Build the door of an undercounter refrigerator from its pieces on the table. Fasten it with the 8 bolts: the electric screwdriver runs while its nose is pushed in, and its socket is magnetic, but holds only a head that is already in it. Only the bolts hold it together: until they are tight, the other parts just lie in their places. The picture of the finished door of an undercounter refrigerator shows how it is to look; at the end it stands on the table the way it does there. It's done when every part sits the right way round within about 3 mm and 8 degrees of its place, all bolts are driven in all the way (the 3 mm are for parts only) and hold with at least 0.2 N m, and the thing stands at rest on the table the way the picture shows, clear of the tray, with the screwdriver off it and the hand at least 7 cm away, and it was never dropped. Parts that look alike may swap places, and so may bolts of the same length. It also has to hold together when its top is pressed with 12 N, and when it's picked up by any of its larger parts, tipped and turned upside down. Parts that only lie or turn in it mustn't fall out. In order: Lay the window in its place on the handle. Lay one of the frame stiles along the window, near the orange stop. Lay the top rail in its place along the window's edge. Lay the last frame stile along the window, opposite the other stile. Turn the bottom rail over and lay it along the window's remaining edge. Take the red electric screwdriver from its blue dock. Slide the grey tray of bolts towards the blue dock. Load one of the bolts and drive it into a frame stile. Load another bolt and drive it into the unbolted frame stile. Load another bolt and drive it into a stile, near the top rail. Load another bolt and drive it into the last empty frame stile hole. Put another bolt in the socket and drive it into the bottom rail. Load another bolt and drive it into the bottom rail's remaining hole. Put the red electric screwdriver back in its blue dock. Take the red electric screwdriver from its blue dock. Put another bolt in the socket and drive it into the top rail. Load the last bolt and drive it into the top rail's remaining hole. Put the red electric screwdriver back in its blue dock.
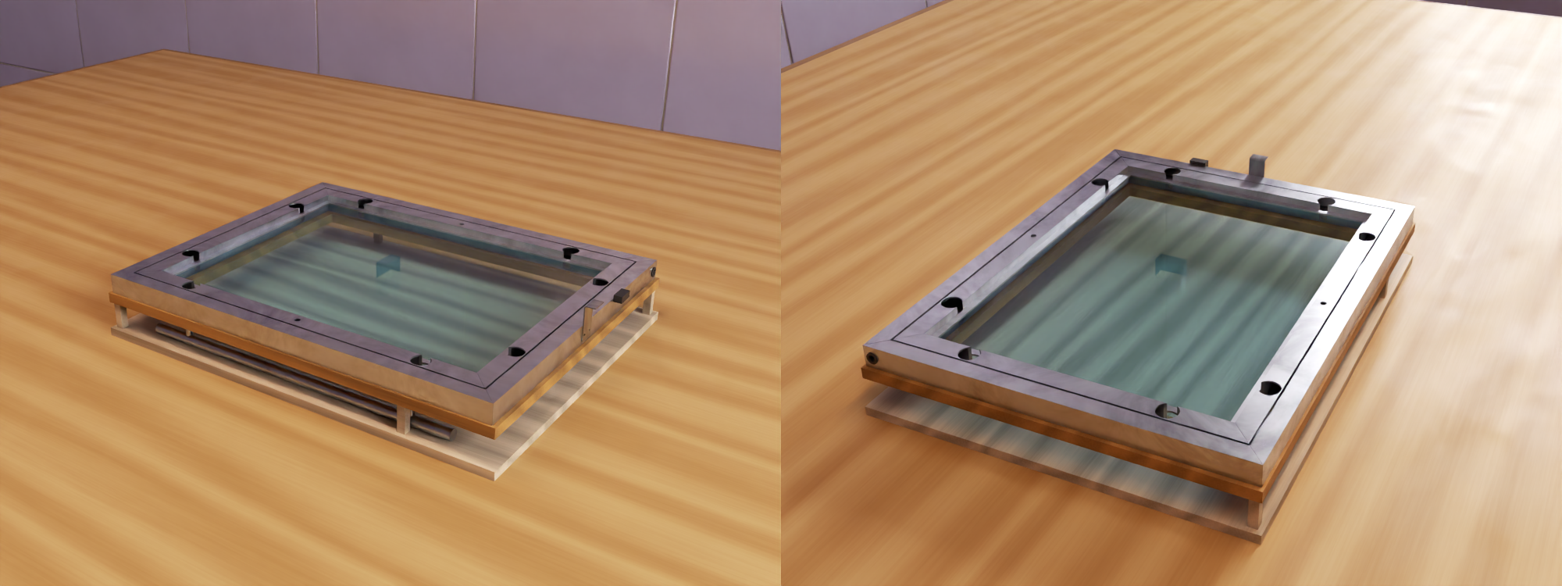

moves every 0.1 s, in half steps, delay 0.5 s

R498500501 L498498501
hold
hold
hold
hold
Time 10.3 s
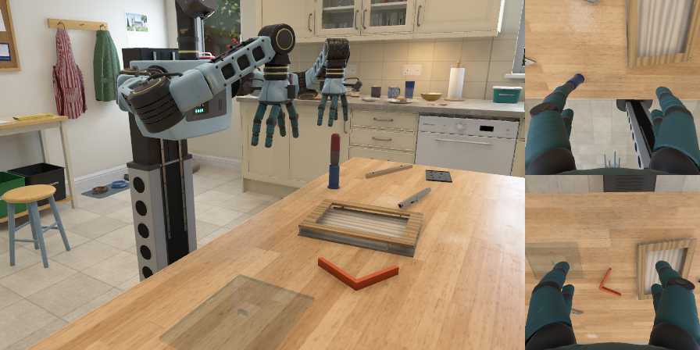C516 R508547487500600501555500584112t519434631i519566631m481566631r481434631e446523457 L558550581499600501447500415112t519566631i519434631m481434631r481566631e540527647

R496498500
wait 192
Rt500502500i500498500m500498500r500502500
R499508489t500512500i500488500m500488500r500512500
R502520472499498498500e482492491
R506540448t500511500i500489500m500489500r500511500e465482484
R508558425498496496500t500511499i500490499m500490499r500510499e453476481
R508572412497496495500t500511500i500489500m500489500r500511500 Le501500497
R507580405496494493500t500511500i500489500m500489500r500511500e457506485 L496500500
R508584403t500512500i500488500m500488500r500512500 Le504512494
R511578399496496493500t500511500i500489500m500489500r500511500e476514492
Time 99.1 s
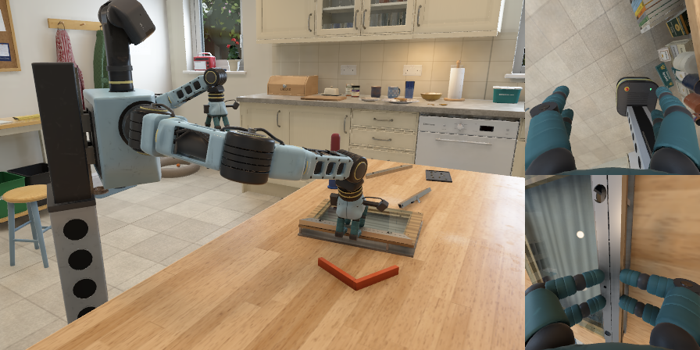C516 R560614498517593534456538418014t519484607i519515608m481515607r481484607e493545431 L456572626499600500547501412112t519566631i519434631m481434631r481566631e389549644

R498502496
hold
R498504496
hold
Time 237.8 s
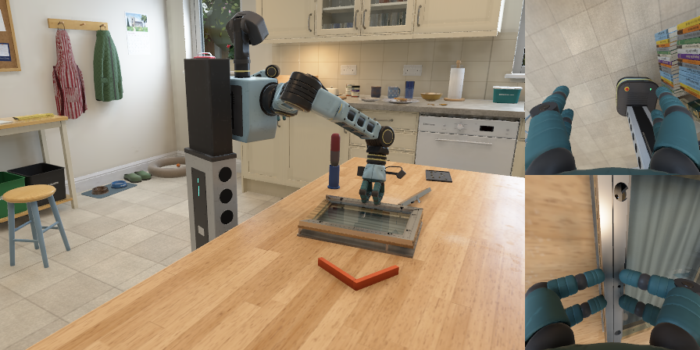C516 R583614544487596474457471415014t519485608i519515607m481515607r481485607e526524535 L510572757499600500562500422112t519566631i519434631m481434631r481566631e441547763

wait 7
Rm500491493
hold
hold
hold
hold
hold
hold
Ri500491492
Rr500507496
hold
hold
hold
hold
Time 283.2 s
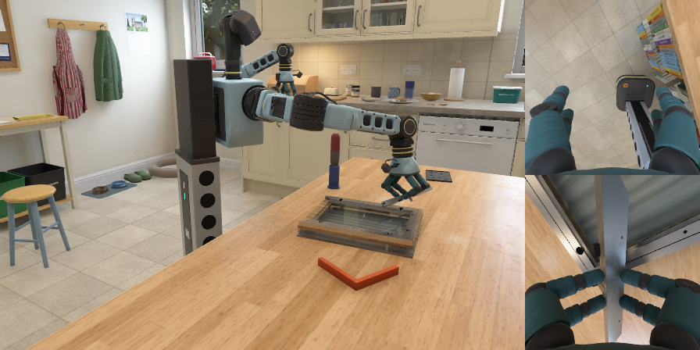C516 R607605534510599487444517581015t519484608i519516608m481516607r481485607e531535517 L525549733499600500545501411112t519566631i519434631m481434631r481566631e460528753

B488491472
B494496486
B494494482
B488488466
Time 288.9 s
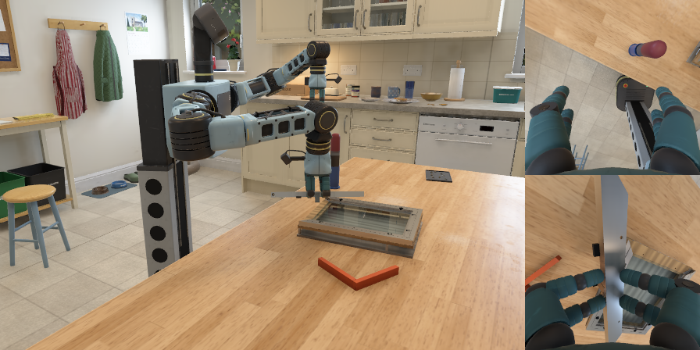C516 R536589498501598519505481598015t519484608i519516608m481516607r481485607e464540460 L552549644499600501489500401112t519566631i519434631m481434631r481566631e508527696

R536484605519502497500 L561514466480500501500t500489495i500511497m500511497r500489497
R538486606519502497500 L579518452474500502500t500489489i500511492m500511492r500489492
R541488607519504497500e564504544 L596522442470500502500t500483482i500513486m500513486r500487486e545502451
R541490607519504497500 L605524437465500501500t500486484i500515483m500515483r500484483
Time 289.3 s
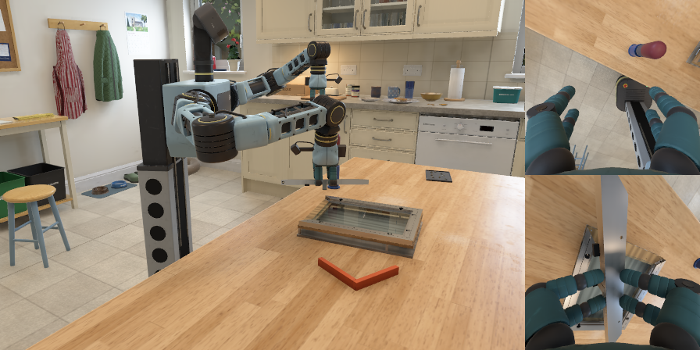C516 R543586517501596528506472596015t519484608i519516608m481516607r481485607e475542464 L552549643499600500489500401095t519555631i519444631m481444631r481556631e508527696

R539488608519504497500 L609522436462500501500t500490489i500513486m500513486r500487486
R537488607519504497500 L609522436461498501500t500496496i500506493m500506493r500494493
R537488607518504496500 L608526429458498501500t500498499i500504496m500504496r500497496
R538488606518504496500 L601532424452498501500t500497499i500504499m500504499r500496499
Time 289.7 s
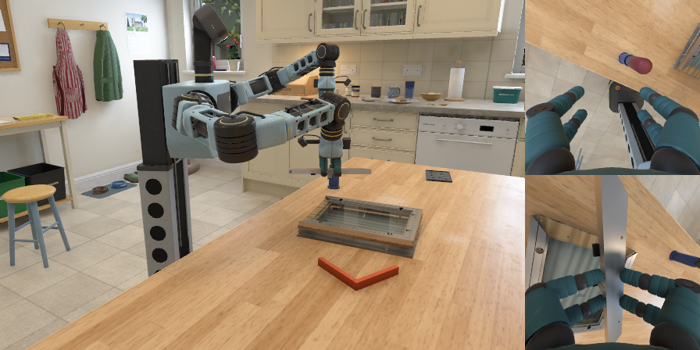C516 R549583535502593538508462592015t519484608i519516608m481516607r481485607e486543470 L561552638497599490489490401069t519542627i519456629m481456629r481544629e512526692

R538490606518504496500 L580540418442498504500t500492496i500513495m500513495r500488495
R538490606518504496500 L554548414433498504500t500488493i500519490m500519490r500481490
R539494603518504496500 L516556414425498506500t500502501i500498499m500498499r500501499
R539496597516504497500 L484558421423498507500t500507503r500508502
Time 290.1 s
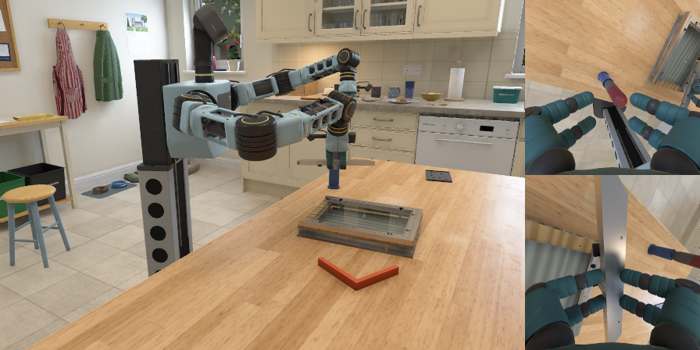C516 R556582554503588547509453588015t519484608i519516608m481516607r481485607e497544478 L580556627494595469489469406039t519527611i519472613m481472613r481528613e521527681

R532498583514504497500 L458554436427498507500
R523498560510502497500 L449544451438498506500
R513500536507502496500 L452532466451498504500
R506500517t500504498 L461522475464498504500r500501500
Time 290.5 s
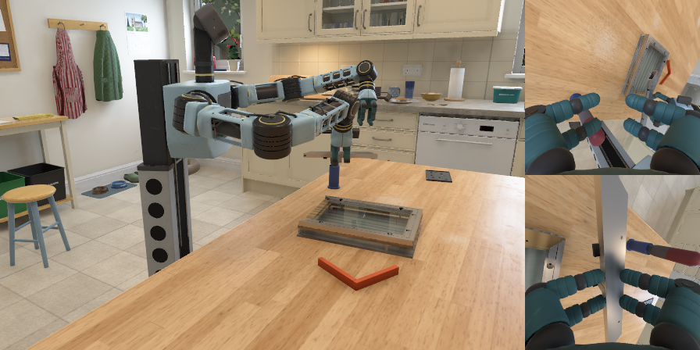C516 R563580572505583555510444582015t519484608i519516608m481516607r481485607e506546489 L595562613491581442491441420022t519520608i519482609m481482609r481519609e528534667

L474514484479500502500
L484506490487500502500
hold
hold
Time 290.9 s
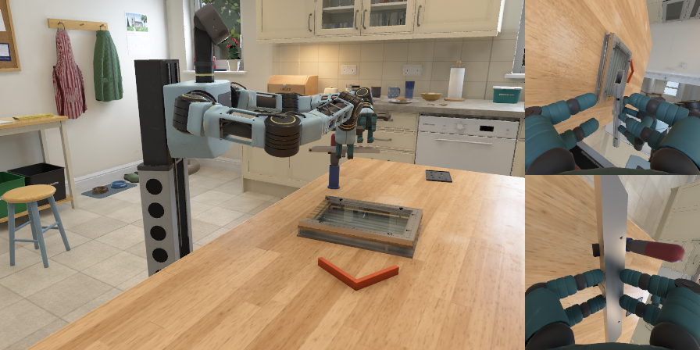C516 R569579588507578562511438578015t519484608i519516608m481516607r481485607e512547500 L591571600489550414495414450035t519526611i519475610m481475610r481526611e525551672

hold
R497498499
hold
hold
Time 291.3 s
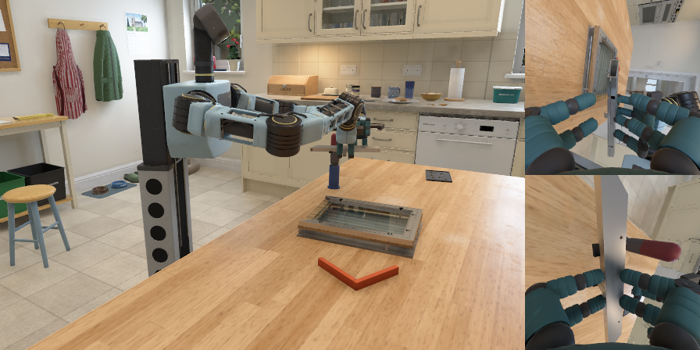C516 R570579590508577563511437576015t519484608i519516608m481516607r481485607e512547501 L586574596489536407496407465036t519526611i519474611m481474611r481527611e521558676

hold
L497494499
L497486499
L496472500
L496460500
L496460500
L495470498
hold
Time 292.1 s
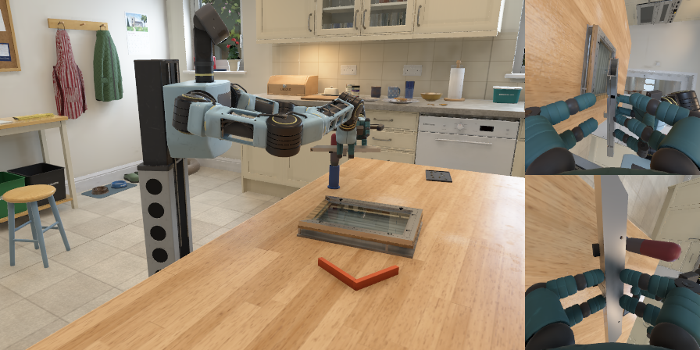C516 R570579590508577563511436576015t519484608i519516608m481516607r481485607e512547501 L586574596489534407497406466036t519526611i519474611m481474611r481527611e521559676

L497492499
hold
hold
hold
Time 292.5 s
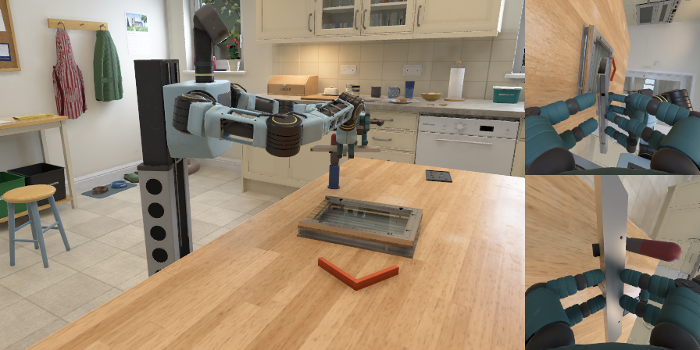C516 R570579590508577563511436576015t519484608i519516608m481516607r481485607e512547501 L586569596489535407497406466036t519526611i519474611m481474611r481527611e521557676

Rm500492495
B499498496
B497491482
B493482464
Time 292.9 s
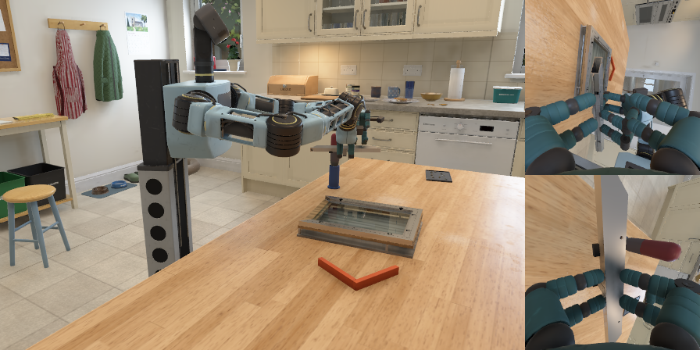C516 R570579590508577563511436576015t519484608i519516608m481516607r481485607e512547501 L586567596489535407497406466036t519526611i519474611m481474611r481527611e521556677

B490475451
B489472446
B490475451
B493483466
B497492484
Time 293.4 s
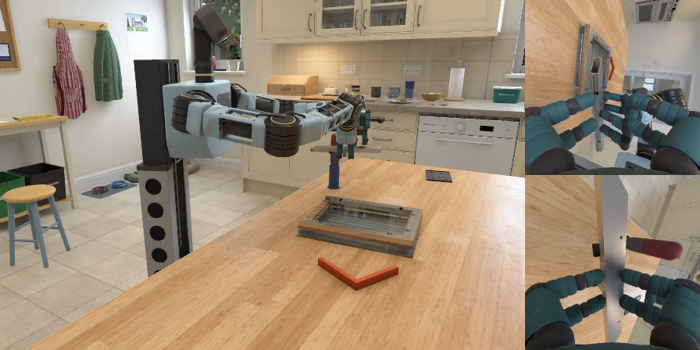C516 R570580587509578562513437577015t519484608i519516608m481516607r481485607e510547498 L585567593487534407496406466036t519526611i519474611m481474611r481527611e522556674

B499492485
B498485471
B495476455
B494471447
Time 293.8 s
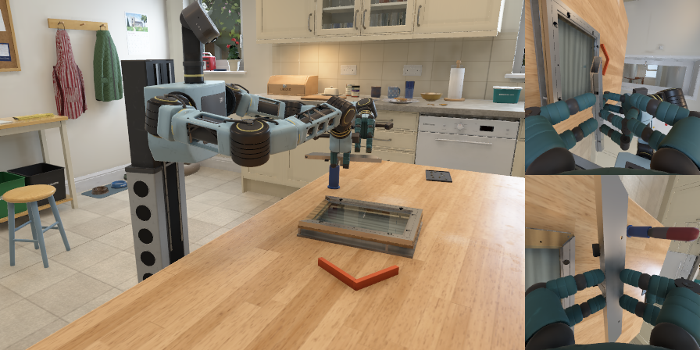C516 R562579556519577561524436573015t519484608i519516608m481516607r481485607e490547479 L578566559473535410491406466036t519526611i519474611m481474611r481527611e528556650

B495472450
B497479462
B498489480
B499493486
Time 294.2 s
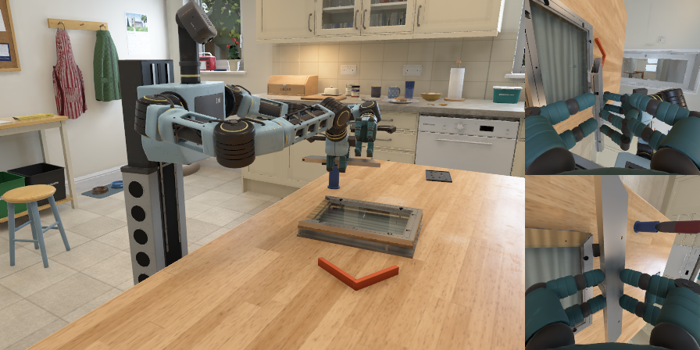C516 R559580546522578559529437572015t519484608i519516608m481516607r481485607e481547471 L575567548467534412489406468036t519526611i519474611m481474611r481527611e530556639

B500487476
B501478460
Rm500492494 B501472449
B501471447
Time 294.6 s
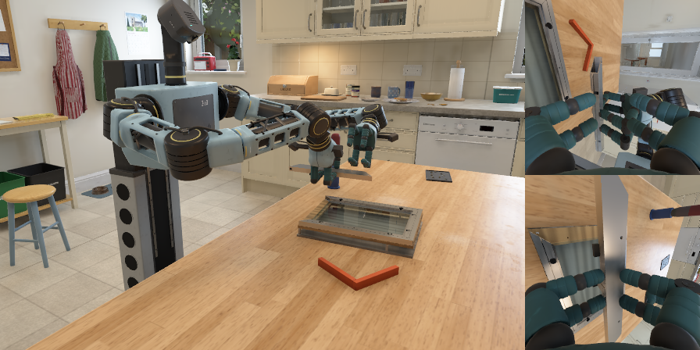C516 R546579515531577556538436567015t519484608i519516608m481516607r481485607e460547455 L562566515456535418484406469036t519526611i519474611m481474611r481527611e533556615

B500475455
L501498511 B500485472
B500493486
B502491482
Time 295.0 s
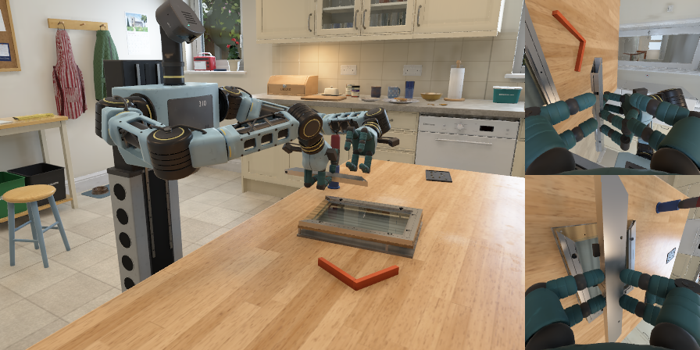C516 R541579504534578553543437565015t519484608i519516608m481516607r481485607e449547448 L558567503449534421482406471036t519526611i519474611m481474611r481527611e533556602

B504482466
B506474451
B506471445
B506474450
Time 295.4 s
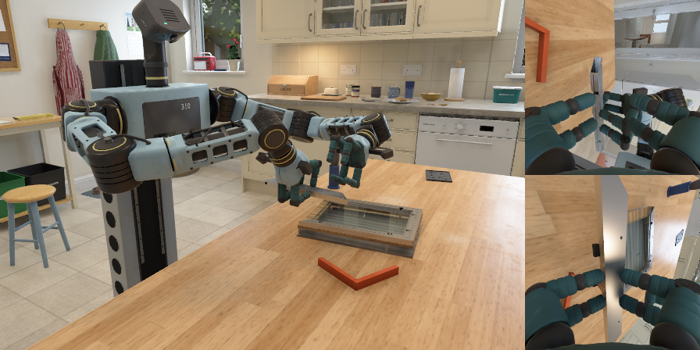C516 R526579478541577549551436558015t519484608i519516608m481516607r481485607e429547436 L542567475440535428478406473036t519526611i519474611m481474611r481527611e533556579

B504482464
B502492484
hold
hold
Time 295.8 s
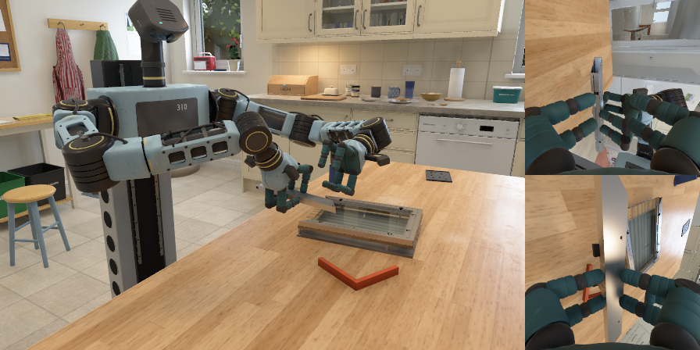C516 R517579464545578544556437553015t519484608i519516608m481516607r481485607e416547430 L533567459433534434476406476036t519526611i519474611m481474611r481527611e531556561

hold
hold
hold
hold
